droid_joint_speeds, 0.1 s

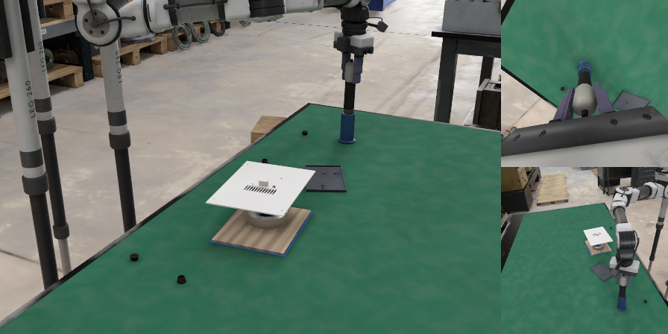R joints -21 97 -101 61 -78 85 20, 656 508 189, 0 0 -100, 87 -50 0, 34. Torso joints 681. Base. Camera 1208 -1126 670, -43 81 -40, 88 47 -1

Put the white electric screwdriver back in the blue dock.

[0.02, -0.02, -0.01, 0.03, -0.01, -0.03, 0.01, 0.45, -0.001, 0.000, 0.000, 0.00]
